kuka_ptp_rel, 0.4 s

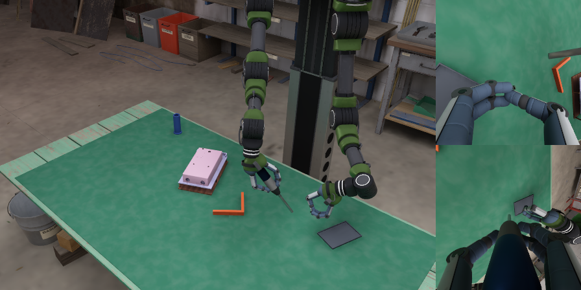R joints -37 51 35 -2 -67 -107, 601 264 237, -29 51 -81, -79 34 50, 26, tips 0 -21 144, 12 23 146, -12 21 146. L joints 44 12 68 63 -106 55, 493 390 103, 36 -37 -86, 13 -89 44, 0, tips 0 3 128, 12 -3 130, -12 -4 130. Torso joints 736. Base. Camera 1633 961 1231, -61 -57 -55, -68 73 -1

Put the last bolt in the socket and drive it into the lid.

R: PTP_REL {A1 0.00, A2 -0.03, A3 0.08, A4 0.00, A5 -0.04, A6 0.00}
R: GRIP(10.6)
L: PTP_REL {A1 -2.19, A2 2.27, A3 -6.15, A4 6.48, A5 0.32, A6 -5.26}
